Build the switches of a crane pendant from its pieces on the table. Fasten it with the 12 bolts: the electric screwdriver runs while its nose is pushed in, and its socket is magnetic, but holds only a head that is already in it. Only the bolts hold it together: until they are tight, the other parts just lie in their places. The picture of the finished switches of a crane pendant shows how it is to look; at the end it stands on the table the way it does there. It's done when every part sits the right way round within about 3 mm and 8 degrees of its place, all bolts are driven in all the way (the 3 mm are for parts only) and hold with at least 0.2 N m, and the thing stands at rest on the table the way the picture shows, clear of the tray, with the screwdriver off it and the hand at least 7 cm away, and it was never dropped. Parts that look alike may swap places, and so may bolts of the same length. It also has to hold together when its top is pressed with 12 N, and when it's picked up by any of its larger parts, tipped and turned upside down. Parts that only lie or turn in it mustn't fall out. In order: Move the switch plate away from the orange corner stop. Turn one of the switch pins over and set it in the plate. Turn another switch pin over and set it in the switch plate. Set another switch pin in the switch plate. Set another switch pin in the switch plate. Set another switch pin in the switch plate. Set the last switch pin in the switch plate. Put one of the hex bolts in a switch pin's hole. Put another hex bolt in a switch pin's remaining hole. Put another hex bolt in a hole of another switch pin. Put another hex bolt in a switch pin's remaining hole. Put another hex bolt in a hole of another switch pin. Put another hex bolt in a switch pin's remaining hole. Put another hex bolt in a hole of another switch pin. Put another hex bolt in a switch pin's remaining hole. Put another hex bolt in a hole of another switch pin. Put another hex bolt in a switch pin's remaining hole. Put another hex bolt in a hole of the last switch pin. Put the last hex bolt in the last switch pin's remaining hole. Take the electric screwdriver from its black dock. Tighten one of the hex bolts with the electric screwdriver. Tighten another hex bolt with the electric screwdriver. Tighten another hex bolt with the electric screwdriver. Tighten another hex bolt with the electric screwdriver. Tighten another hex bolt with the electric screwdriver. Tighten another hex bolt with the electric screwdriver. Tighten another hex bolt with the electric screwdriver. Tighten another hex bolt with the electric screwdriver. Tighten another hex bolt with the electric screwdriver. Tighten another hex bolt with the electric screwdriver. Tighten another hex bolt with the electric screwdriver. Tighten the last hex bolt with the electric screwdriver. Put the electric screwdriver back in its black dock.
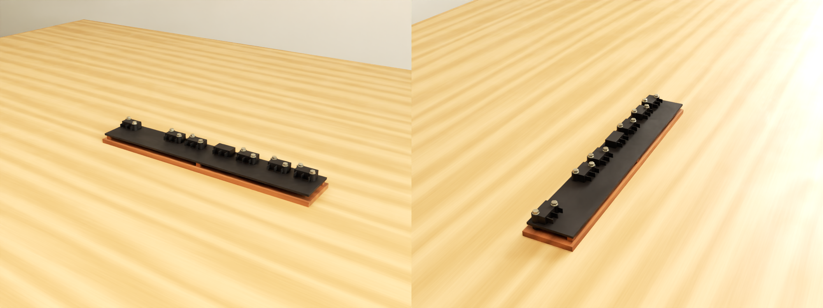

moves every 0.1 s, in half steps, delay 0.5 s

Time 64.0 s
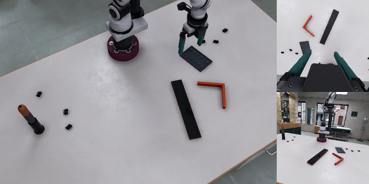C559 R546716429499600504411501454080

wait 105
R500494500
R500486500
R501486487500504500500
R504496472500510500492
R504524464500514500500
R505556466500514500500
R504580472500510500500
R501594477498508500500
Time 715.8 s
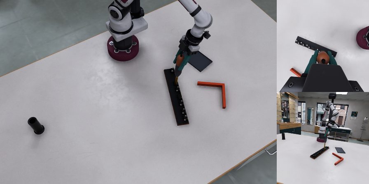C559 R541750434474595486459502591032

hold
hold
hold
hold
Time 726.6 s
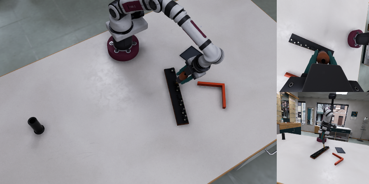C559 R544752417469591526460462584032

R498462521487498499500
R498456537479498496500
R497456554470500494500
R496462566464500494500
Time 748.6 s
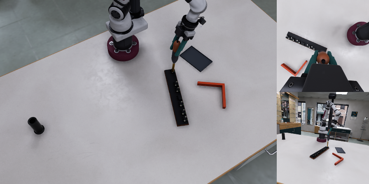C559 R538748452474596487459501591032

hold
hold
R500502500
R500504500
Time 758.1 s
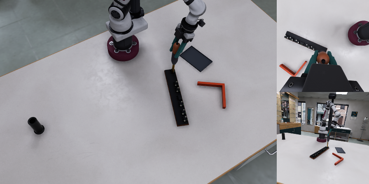C559 R538751452474596487458501591032

hold
hold
hold
R498510500
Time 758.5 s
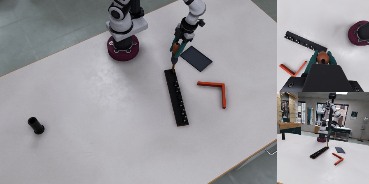C559 R538751452474596487458501591032

hold
hold
hold
hold
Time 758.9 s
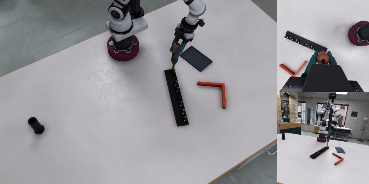C559 R538751452474596487458501591032

R498512498
hold
R498510500
hold
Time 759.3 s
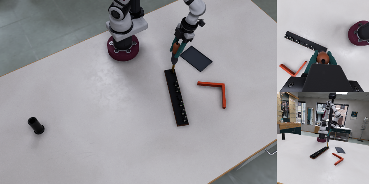C559 R538751452474596487458501591032

hold
hold
R498512498
hold
hold
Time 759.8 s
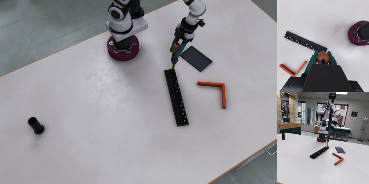C559 R538751452474596487458501591032

R498512500
hold
hold
hold
hold
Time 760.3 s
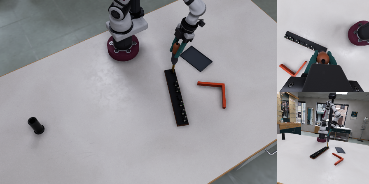C559 R538751452474596487458501591032

hold
hold
hold
hold
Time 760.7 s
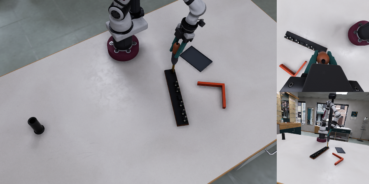C559 R538751452474596487458501591032

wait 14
R500506498
R501500496502500502500
R503496487509500502500
R504498479513500501500
R502502471517500502500
R502504465521500502500
R504506462521500502500
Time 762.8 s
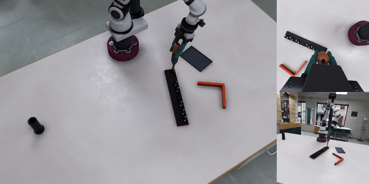C559 R538751452474596488458500591032

R504506460519500504500
R504506460519500504500
R504508460521500502500
R503510467521500502500
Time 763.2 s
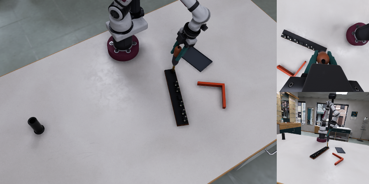C559 R539750446472596502459486590032

R502512471519500504500
R503510475517500504500
R504508479515500503500
R501502487511500502500
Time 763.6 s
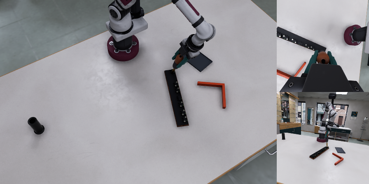C559 R540751438470593519459469586032

R501492496
R502478508496500499500
R500468520487498499500
R500460537479500496500
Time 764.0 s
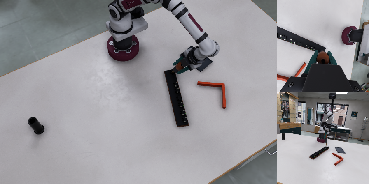C559 R541753432468589532460456581032

R501458553470500494500
R500462566464500494500
R497468572462500494500
R497474570466500495500
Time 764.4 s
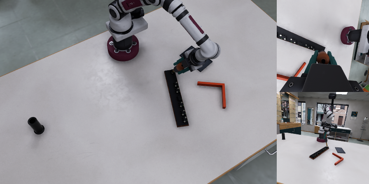C559 R541750434468590530460459582032

R499482562471500496500
R499488543479502496500
R498494527487502497500
R499496513
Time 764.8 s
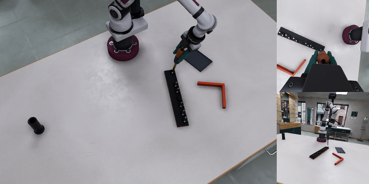C559 R540742449472596501458487590032

hold
R500498502
hold
hold
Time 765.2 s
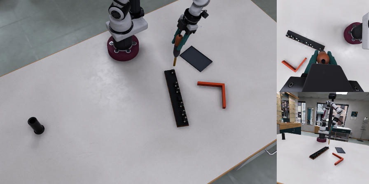C559 R540741456474596487458501591032

hold
hold
hold
hold
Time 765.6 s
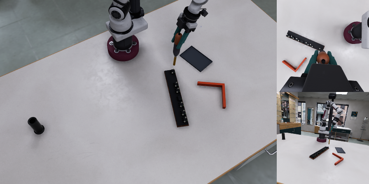C559 R540741457474596487458501591032

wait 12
R500500500
R501516496498500500500
R501534494
R499534494
R500518498
R500506500
R500502500
R500502500
R500502500
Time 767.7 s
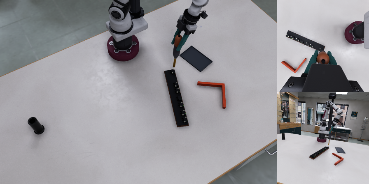C559 R540746456474596486458502591032

hold
R500504500
hold
hold
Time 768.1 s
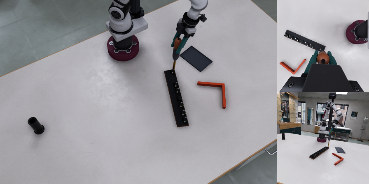C559 R540748456474596486458502591032

hold
R498504500
hold
hold
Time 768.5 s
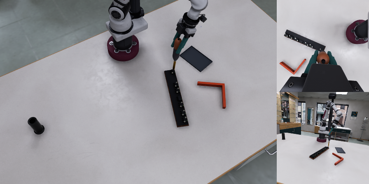C559 R540748456474596486458502591032

R500504500
hold
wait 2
R500504500
hold
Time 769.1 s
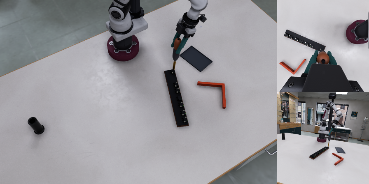C559 R540748456474596486458502591032

hold
hold
R500504500
hold
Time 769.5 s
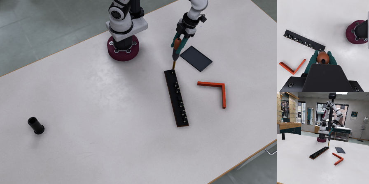C559 R540748456474596487458501591032

hold
hold
R500504498
hold
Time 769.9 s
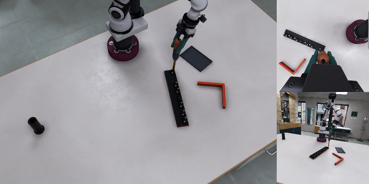C559 R540749456474596487458501591032

hold
hold
hold
hold
hold
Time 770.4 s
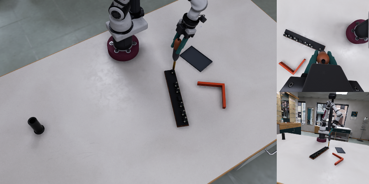C559 R540749456474596487458501591032

hold
hold
hold
R500504500
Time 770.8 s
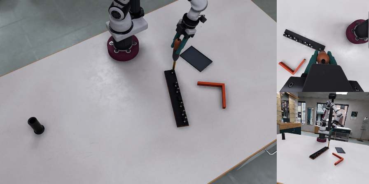C559 R540749456474596487458501591032

hold
hold
R500504498
hold
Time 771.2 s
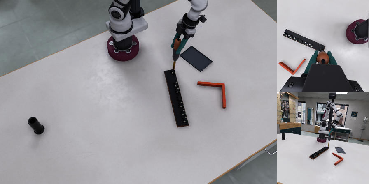C559 R540749456474596487458501591032

hold
hold
R500504500
hold
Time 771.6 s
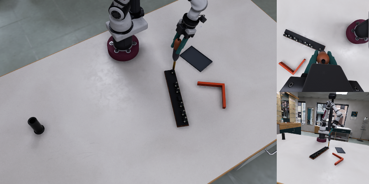C559 R540749456474596487458501591032

hold
R500504498
hold
hold
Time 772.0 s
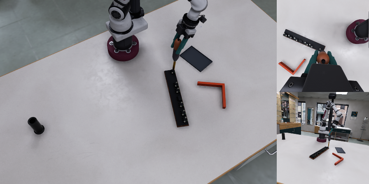C559 R540749456474596487458501591032

hold
hold
R500508498
R500512498
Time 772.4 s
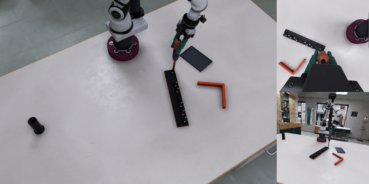C559 R540749456474596487458501591032

R498512498
R498512498
hold
R498514498
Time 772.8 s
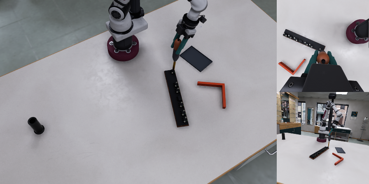C559 R540750456474596487458501591032

hold
R498516498
hold
hold
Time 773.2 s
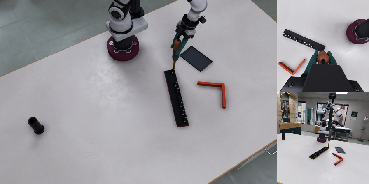C559 R540750456474596487458501591032

R498516498
hold
hold
R498516498
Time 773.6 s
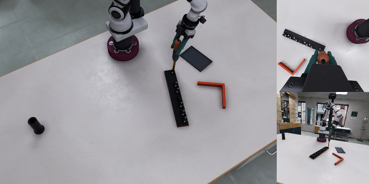C559 R540750456474596487458501591032

hold
hold
R498516498
hold
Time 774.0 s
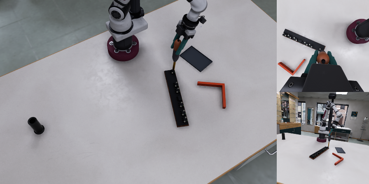C559 R540750456474596487458501591032

R498516498
hold
hold
hold
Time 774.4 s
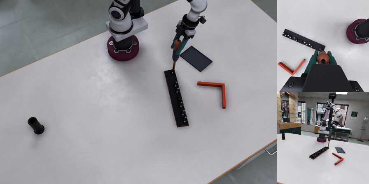C559 R540751456474596487458501591032

R498516498
hold
hold
hold
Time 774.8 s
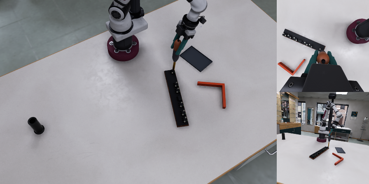C559 R540751456474596487458501591032

hold
hold
hold
hold
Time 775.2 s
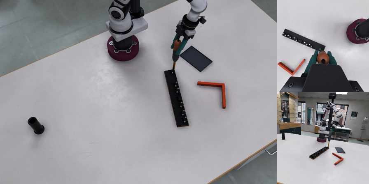C559 R540751456474596487458501591032

R498516498
hold
hold
R498516498500500500500
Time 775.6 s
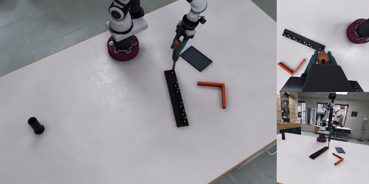C559 R540751456474596487458501591032

hold
hold
hold
hold
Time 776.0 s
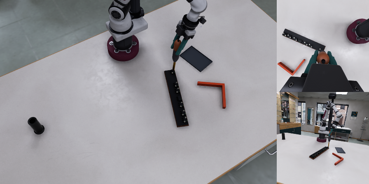C559 R540751456474596487458501591032

hold
hold
hold
hold
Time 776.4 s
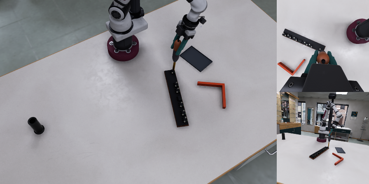C559 R540751456474596487458501591032

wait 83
R497512497
R499506494502500500500
R500498490504500501500
R500496484509500502500
R501498475513500501500
R501502469517500502500
R502504465519500502500
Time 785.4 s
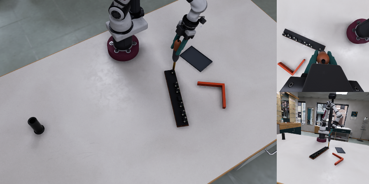C559 R540751456474596487458501591032

R504506462519500504500
R504506460519498504500
R504508462521498502500
R506510464521500502500
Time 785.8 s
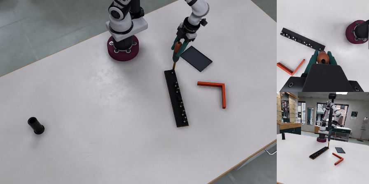C559 R540750452473596497458491591032

R505510468521500504500
R504510472519500504500
R503510477517500502500
R502508481513500503500
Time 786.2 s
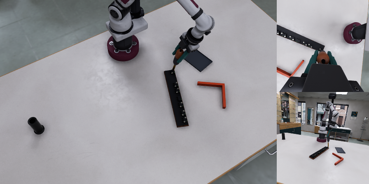C559 R541751444471595514458474587032

R500498490
R499490496502500500500
R500482498
R498476492502500498500
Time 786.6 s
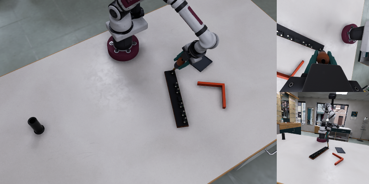C559 R542753437468590531459458581032

R495468479501500496500
R488464464500498492500
R475464444497498488500
R464468430497498484500
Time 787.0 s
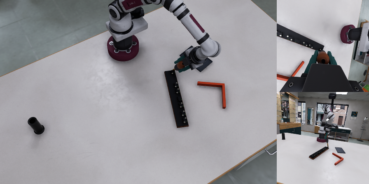C559 R542752436468589534460455580032

R454472420493496479500
R447476417489496478500
R441478417486496481500
R435480418486496483500
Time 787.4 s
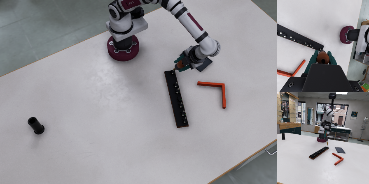C559 R540746430472590533457457579032

R431484417486494485500
R427486418487494488500
R421486421488494490500
R419486428488494492500
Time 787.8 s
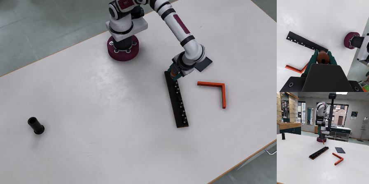C559 R530740413486595528450469581032

R416488433487494495500
R412488435487494495500
R409486440487494497500
R406486445487494497500
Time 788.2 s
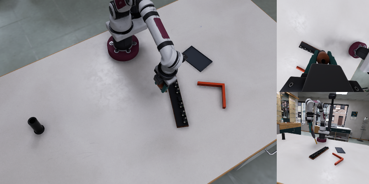C559 R515737396496598519444483581032

R405486451485494499500
R402486456486494501500
R401486460488494503500
R400488463488494503500
